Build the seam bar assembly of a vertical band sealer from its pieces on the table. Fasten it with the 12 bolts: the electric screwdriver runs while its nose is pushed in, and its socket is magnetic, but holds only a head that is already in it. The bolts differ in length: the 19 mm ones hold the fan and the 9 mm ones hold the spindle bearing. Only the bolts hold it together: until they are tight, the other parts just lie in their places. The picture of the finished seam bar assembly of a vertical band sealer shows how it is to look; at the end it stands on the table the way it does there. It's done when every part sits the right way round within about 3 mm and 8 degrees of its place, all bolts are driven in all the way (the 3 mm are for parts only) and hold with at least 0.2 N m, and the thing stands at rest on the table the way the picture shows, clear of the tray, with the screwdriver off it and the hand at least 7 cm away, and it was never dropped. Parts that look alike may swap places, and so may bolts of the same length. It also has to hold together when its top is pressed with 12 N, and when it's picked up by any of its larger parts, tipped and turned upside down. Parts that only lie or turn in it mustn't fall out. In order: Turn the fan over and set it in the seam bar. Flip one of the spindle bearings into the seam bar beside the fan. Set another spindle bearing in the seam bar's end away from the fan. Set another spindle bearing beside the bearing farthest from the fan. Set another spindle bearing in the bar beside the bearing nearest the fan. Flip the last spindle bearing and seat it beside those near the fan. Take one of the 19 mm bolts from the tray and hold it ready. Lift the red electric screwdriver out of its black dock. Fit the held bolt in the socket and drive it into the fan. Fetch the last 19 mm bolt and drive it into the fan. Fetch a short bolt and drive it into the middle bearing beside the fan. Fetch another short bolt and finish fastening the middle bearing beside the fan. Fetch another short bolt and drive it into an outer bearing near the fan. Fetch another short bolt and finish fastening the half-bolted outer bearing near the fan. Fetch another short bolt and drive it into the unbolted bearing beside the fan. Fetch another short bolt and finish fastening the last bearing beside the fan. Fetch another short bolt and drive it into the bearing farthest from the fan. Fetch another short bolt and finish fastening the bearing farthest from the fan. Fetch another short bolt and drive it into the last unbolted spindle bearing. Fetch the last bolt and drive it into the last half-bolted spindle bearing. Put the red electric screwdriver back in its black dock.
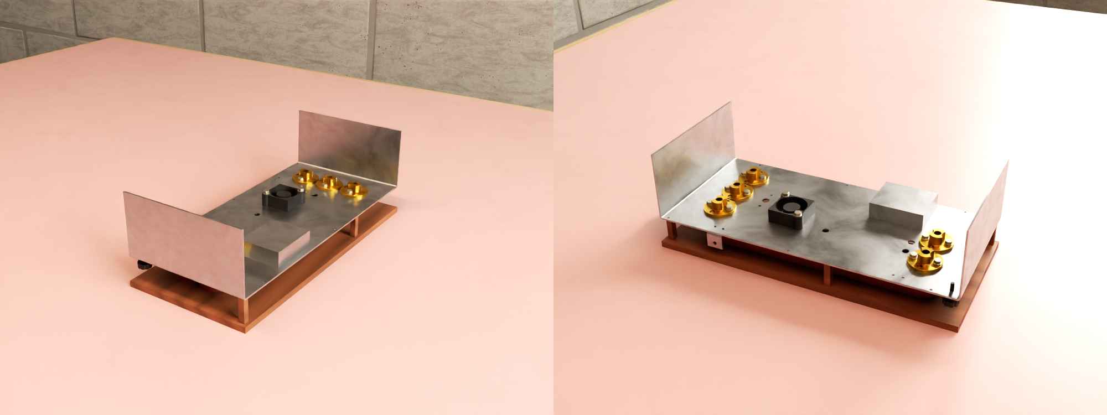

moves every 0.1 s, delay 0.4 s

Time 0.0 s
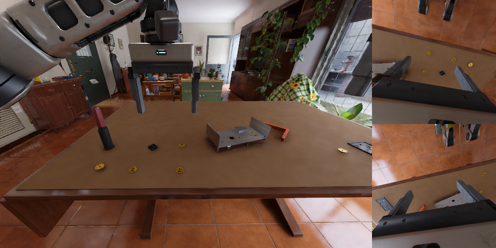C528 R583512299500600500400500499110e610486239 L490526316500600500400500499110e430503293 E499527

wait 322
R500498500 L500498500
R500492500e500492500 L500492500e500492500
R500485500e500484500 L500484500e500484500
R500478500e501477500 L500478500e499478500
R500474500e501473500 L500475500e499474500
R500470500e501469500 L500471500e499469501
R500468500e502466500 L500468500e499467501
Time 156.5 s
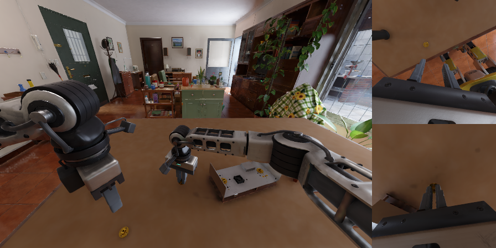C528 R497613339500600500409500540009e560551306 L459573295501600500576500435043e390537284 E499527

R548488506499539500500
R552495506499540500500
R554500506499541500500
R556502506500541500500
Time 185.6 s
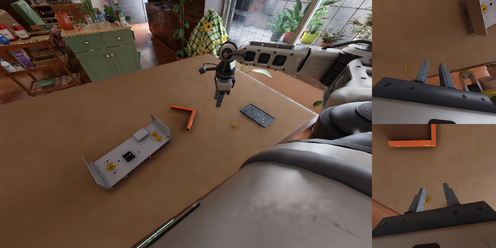C551 R537597358499600500499500600044e593536317 L399581246501600500600499504026e379532179 E467550

R521520487499484500500 L476529461500493501500
R512515493500491500500 L478528460500493500500
R506508497 L481527463500494500500e517493482
R502503499 L485525470500495500500
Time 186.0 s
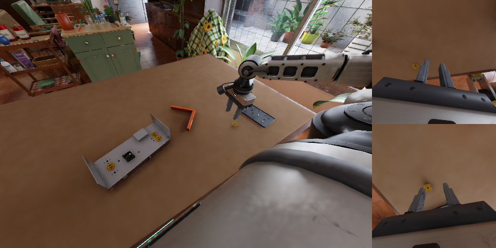C551 R553606348500600500457500590044e605531304 L386593231500600500599500514026e387530161 E467550

L489521479500496500500
L493515487
L496509494
L498504498
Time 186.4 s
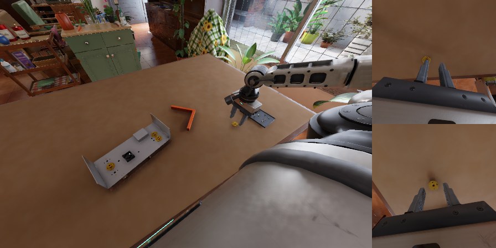C551 R557611345500600500446500584044e607529300 L377605215500600500597500524026e396525151 E467550

hold
hold
hold
hold
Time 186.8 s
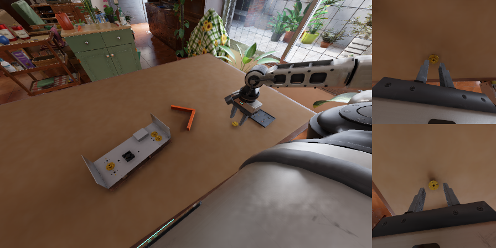C551 R557611345500600500447500585044e607529300 L374610210500600500596500526026e397524149 E467550

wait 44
R500502500 L500502500500499500500
R501504500500499500500 L500505500
R501508500 L500509500499499501500
R501511499 L499511500
R501511499500500499500 L499512501500499500500
R501510500 L499511500
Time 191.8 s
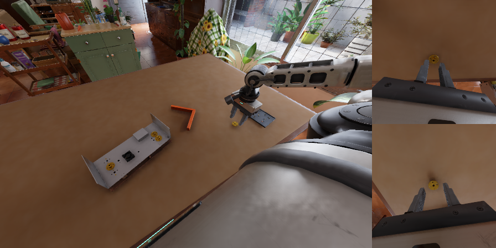C551 R557611345500600500447500585044e607529300 L374610210500600500596500527026e397524149 E467550

R500508501 L500509500
R500506500 L500506500
hold
R500501500500500500460 L500501500500500500474
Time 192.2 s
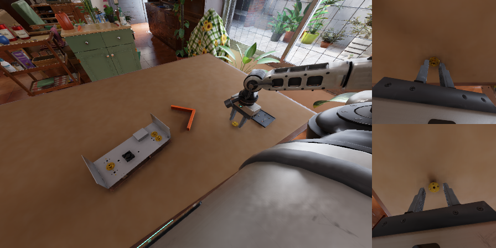C551 R558615344500600499446501584044e607530301 L374615210500600500596500528026e395525151 E467550

R500500500500500500460
R500500500500500500464
hold
hold
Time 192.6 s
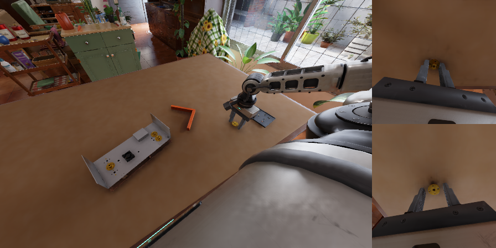C551 R558617345501600500446501584044e606530302 L373618210500600500596500528026e394526152 E467550

hold
hold
hold
hold
Re499495502 Le495485508
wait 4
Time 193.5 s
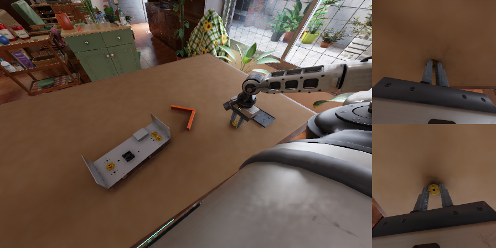C551 R558617345501600500446501584027e606530302 L374618210500600500596500528010e394525152 E467550

hold
hold
hold
hold
hold
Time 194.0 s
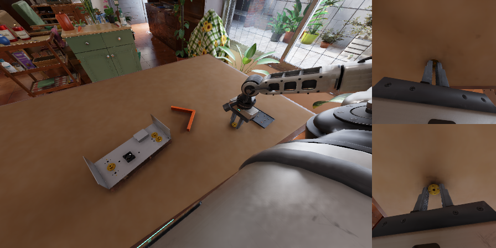C551 R558619345501600500446501584027e606531303 L374619210500600500596500528010e393523154 E467550

hold
hold
hold
hold
hold
L500500500
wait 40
L500498500
L500496500
L500492500
L500487500
L500480500
L500472500
L501464502
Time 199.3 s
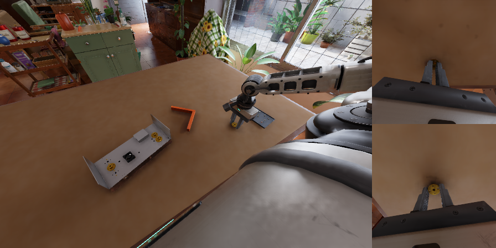C551 R558619345501600500446501584027e606531303 L374619210500600500596500528010e393523154 E467550

L502458504500499500500
L505456509500498500500
L510458516500496500500
L516466526500495499500
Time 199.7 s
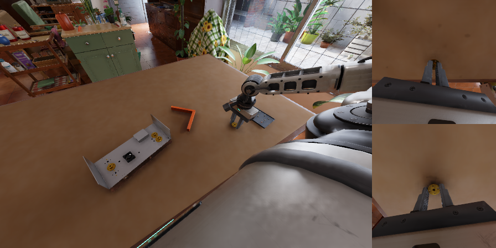C551 R558619345501600500446501584027e606531303 L374610210500600500596500528010e396520151 E467550

L520475534500494499500
L523484540499493500500
L526492543499492500500
L527497545500492499500
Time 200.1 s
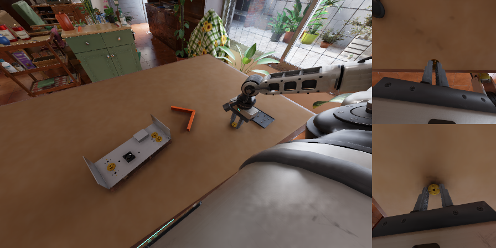C551 R558619345501600500446501584027e606531303 L376591214499600500595501531010e399518148 E467550

L527499546501492499500
L527500546501492500500
L527500545500492500500
L527500545500492500500
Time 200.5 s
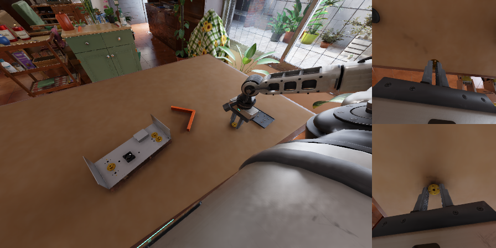C551 R558619345501600500446501584027e606531303 L386584230499600499591501541010e389526159 E467550

L527500545500492500500
L527500546500493500500
L528501545500493500500
L528502545501492500500
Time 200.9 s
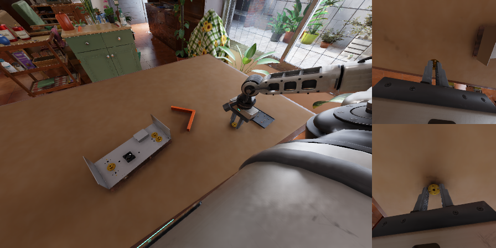C551 R558619345501600500446501584027e606531303 L398583250500600500586500551010e379540181 E467550

L527503545501492500500
L526508543501493500500
L524515540501493500500
L520525533500494499500
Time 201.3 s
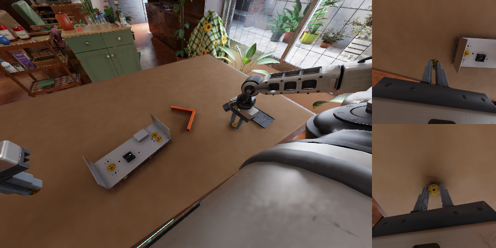C551 R558619345501600500446501584027e606531303 L410583270500600499579500561010e378549208 E467550

L515534526500495499500
L510539517501497500500
L505538509
L502531503
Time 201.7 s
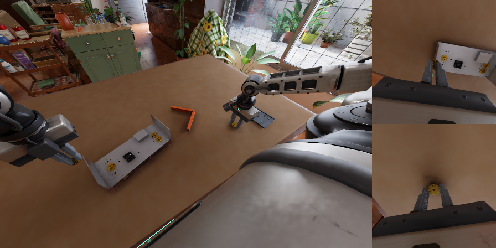C551 R558619345501600500446501584027e606531303 L421587288500600499572500570010e385553229 E467550

L500522500
L500512500
hold
hold
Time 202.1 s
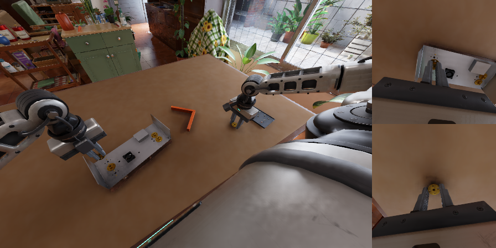C551 R558619345501600500446501584027e606531303 L426602296501600499568500573010e390560235 E467550

hold
Le506513498
hold
hold
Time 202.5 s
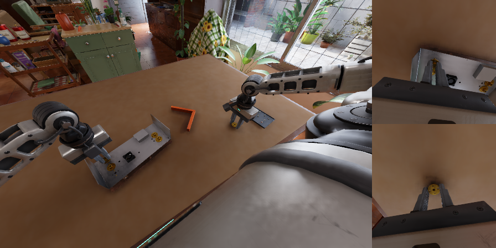C551 R558619345501600500446501584027e606531303 L426608297501600500568500573010e391562234 E467550

hold
hold
hold
hold
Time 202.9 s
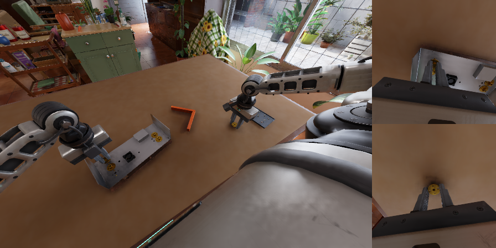C551 R558619345501600500446501584027e606531303 L426608297501600500568500573010e393565234 E467550

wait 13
L500502499
L499504499
L499505499
L500505499
L500504500
L500503500
L500503500
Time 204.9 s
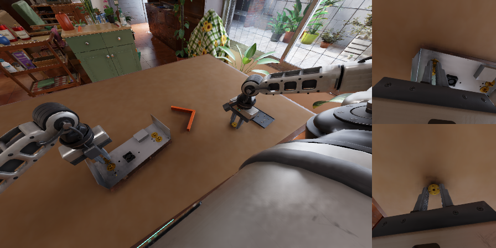C551 R558619345501600500446501584027e606531303 L426609296501600500569500573010e392566233 E467550

L500503500
L500502500
L500502500
hold
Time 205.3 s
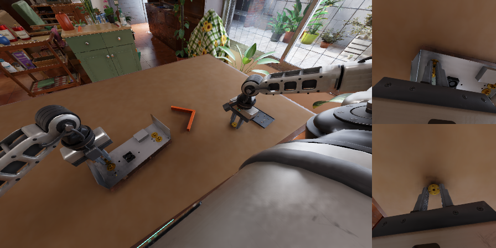C551 R558619345501600500446501584027e606531303 L426611296501600500568500573010e393566233 E467550

L500501500500499500515
L499501500500499500511
hold
L500501500
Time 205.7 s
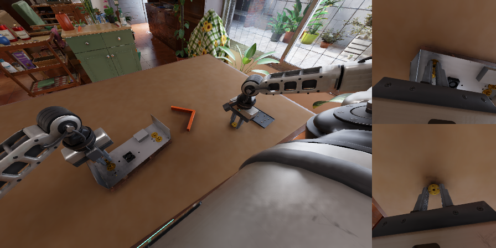C551 R558619345501600500446501584027e606531303 L426612296501600500569500573010e393567233 E467550

hold
hold
hold
hold
